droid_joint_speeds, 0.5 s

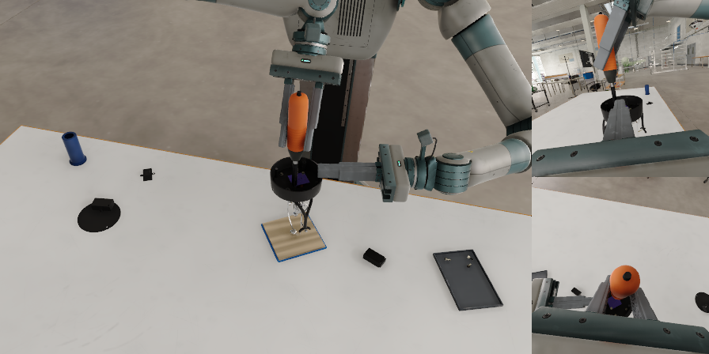R joints 109 17 -98 119 -109 87 -77, 595 0 1072, 57 0 -82, 0 -100 0, 36. L joints 30 44 -40 111 -57 38 -67, 557 55 978, 18 -98 -3, -98 -18 0, 0. Torso joints 688. Base. Camera 1274 125 1626, -71 -19 -68, -26 97 -1

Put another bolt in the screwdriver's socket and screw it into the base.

[0.00, 0.00, 0.00, 0.00, 0.00, 0.00, 0.00, 0.79, 0.00, 0.00, 0.00, 0.00, 0.00, 0.00, 0.00, 1.00, 0.000, 0.000, 0.000, 0.000]
